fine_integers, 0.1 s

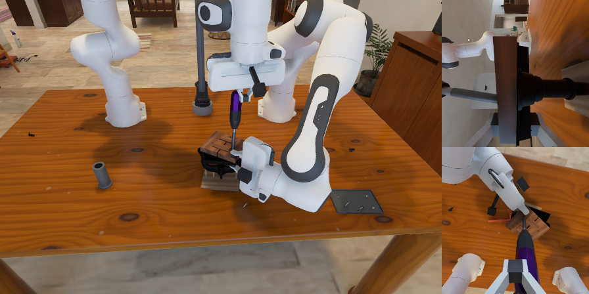R 488 118 330, 1 1 -100, 17 -98 -1, 0. L 522 93 134, -64 -77 -1, 2 0 -100, 32. Camera 1118 3 669, -78 6 -63, 7 100 1
48795,11779,33037,-31233,-2752,-92,0,52237,9343,13369,-6805,-18240,18203,3187

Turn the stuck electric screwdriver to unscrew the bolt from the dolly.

47773,11289,32937,-31246,-2747,20,0,52396,9353,13137,-6613,-18219,18176,124
